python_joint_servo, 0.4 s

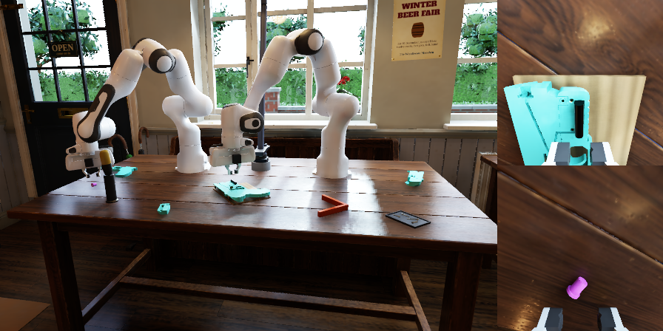R joints 3 32 -46 135 54 35 63, 381 -713 54, 4 8 -100, -49 87 5, 29. L joints 49 20 7 137 -6 24 -81, 335 -60 80, 0 0 -100, -62 79 0, 16. Camera 1712 312 474, -94 -21 -25, -21 98 -2
right.servo_j([0.052, 0.566, -0.810, 2.362, 0.951, 0.605, 1.096])
right.gripper.move(0.029)
left.servo_j([0.855, 0.343, 0.124, 2.384, -0.097, 0.422, -1.418])
left.gripper.move(0.016)

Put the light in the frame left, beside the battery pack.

right.servo_j([0.084, 0.576, -0.813, 2.403, 1.117, 0.536, 1.412])
right.gripper.move(0.025)
